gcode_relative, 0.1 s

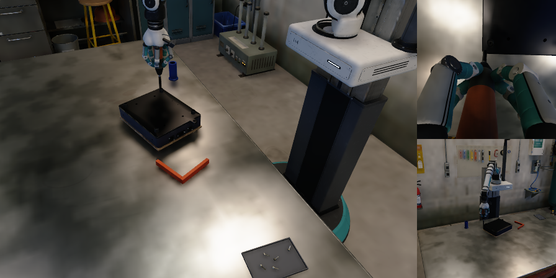R 555 -400 182, 2 -1 -100, 83 -56 2, 29, tips 0 -22 146, 16 2 143, 8 16 144, -18 20 146, -29 -7 147. Base. Camera 874 729 773, -34 -68 -65, -90 43 2

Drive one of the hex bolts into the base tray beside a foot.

G91 G1 X0.1 Y0.1 Z2.0 A0.0 B0.0 C0.0 S14.3
M100 (index) -0.4 -2.0 0.5
